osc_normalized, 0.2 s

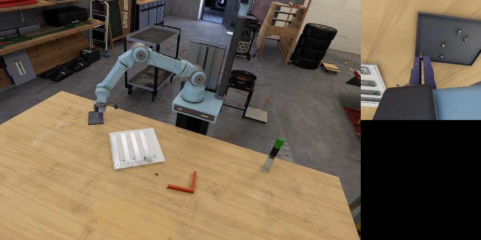R 445 -505 805, 15 -11 -98, -58 -81 0, 5. Base. Camera 1408 273 1691, -79 -20 -58, -32 94 12

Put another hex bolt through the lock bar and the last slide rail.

[0.047, 0.150, 0.091, 0.055, 0.087, 0.237, 1.00, 0.000, 0.000, 0.000]
